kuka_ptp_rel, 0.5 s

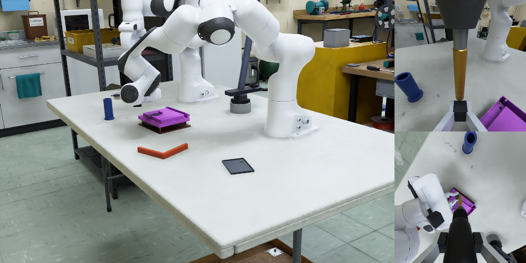R joints -9 -16 38 138 12 56 -113, 456 -127 299, 0 1 -100, -73 -68 0, 34. L joints -12 55 52 111 52 48 44, 464 -115 131, -48 -84 -24, -87 49 1, 0. Camera 1185 1633 555, -48 -82 -31, -86 51 -4

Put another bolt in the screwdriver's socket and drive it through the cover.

R: PTP_REL {A1 -0.02, A2 0.18, A3 -0.02, A4 -0.32, A5 -0.07, A6 0.43, A7 3.77}
R: GRIP(24.1)
